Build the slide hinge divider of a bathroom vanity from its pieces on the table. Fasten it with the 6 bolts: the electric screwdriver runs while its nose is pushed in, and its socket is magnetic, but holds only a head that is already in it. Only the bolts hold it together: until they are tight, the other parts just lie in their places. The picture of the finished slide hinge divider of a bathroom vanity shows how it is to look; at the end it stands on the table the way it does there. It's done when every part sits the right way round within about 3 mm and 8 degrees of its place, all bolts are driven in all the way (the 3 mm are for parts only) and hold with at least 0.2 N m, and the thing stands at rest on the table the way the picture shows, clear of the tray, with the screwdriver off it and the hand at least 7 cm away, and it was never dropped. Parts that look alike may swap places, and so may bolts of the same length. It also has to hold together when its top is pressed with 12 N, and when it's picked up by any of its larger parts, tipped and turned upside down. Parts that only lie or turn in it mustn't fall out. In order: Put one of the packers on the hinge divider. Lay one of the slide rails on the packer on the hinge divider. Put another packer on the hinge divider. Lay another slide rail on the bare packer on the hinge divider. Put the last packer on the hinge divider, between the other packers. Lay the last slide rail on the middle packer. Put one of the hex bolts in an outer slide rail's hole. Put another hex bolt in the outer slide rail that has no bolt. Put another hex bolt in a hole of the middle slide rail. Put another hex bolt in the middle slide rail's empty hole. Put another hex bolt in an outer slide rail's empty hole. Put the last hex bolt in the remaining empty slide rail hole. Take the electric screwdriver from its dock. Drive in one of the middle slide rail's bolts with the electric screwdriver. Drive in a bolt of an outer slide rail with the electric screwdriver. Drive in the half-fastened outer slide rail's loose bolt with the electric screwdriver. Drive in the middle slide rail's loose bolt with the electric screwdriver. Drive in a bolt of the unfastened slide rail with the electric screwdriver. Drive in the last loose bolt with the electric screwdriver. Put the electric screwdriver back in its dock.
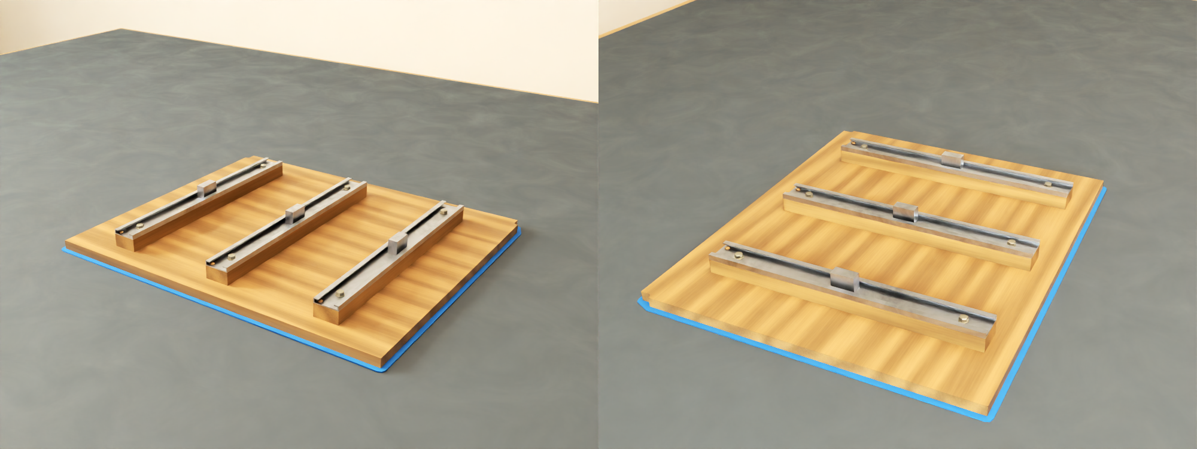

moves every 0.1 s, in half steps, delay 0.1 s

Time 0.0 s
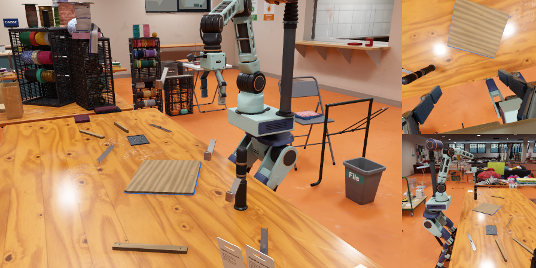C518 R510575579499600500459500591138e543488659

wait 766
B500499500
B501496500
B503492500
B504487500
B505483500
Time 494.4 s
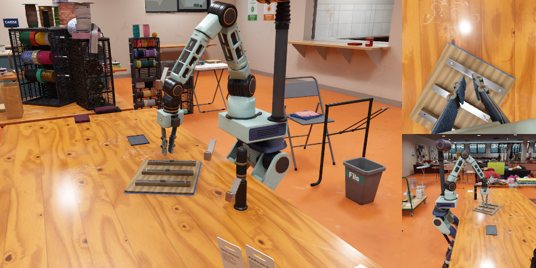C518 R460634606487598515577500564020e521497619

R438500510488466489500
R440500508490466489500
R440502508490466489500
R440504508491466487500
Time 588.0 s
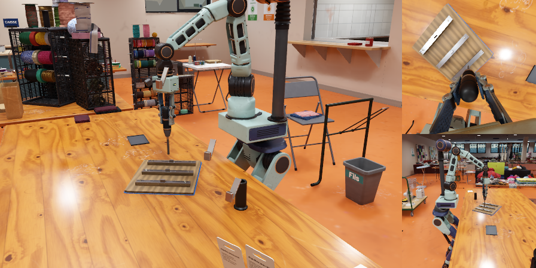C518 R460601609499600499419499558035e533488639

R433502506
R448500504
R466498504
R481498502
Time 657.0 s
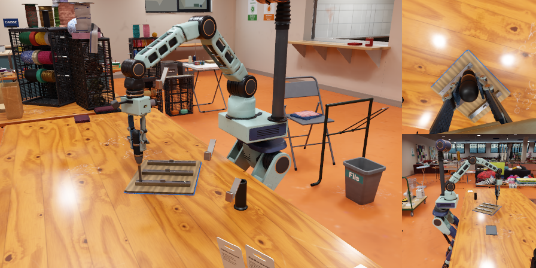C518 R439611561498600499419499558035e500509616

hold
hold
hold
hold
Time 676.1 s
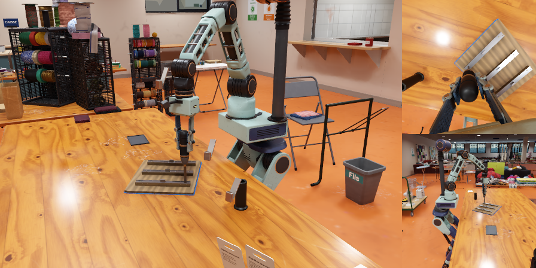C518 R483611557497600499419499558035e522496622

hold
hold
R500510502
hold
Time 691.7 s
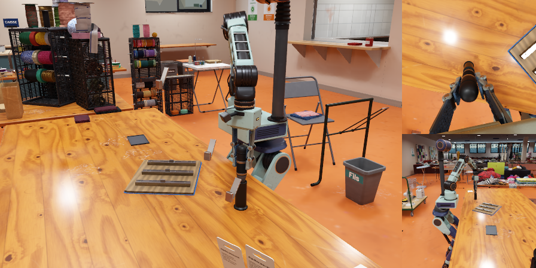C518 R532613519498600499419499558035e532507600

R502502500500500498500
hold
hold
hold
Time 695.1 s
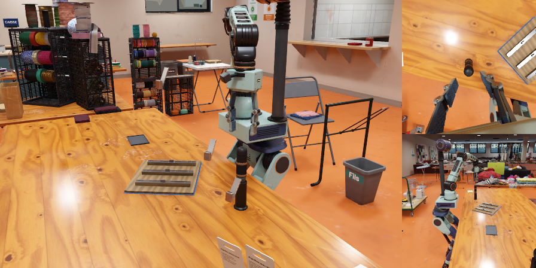C518 R532583519498600498419499558062e534501607

hold
hold
hold
hold
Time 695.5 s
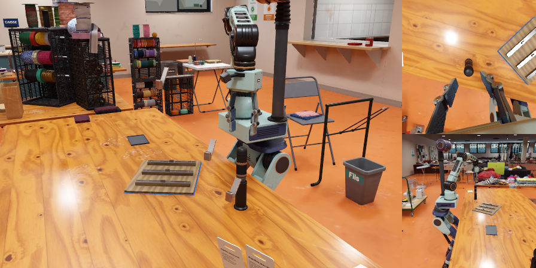C518 R532583519498600498419499558062e534501607

done
